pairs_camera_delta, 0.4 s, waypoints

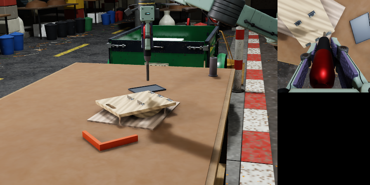R 34 -188 1489, 3 96 28, -3 -28 96, 29. Base. Camera 483, -2 -96 -28

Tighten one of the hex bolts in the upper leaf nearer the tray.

position x=-21 y=+28 z=-18 rotation rx=-0.4 ry=-0.6 rz=+0.3 grip=-14 | base forward=+0 left=+0 turn_left=+0.0
